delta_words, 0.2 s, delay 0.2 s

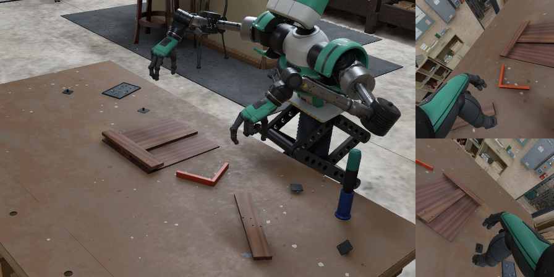R -124 779 1985, 0 100 0, -71 0 -71, 72, tips 15 3 124, 24 91 126, 7 90 126, -10 41 66, -21 39 59. L 169 780 1496, -1 100 0, 96 1 27, 74, tips 15 -2 125, 24 -91 126, 6 -91 125, -10 -40 66, -21 -39 59. Base. Camera 1714, 2 47 88, 100 -5 0

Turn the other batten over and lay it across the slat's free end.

R right 0 open 1t500500500i500500500m500500500r500500500l500500500 L left 1 tipaway 0 close 1t500500500i500500500m500500500r500499499l500500500 B502513470
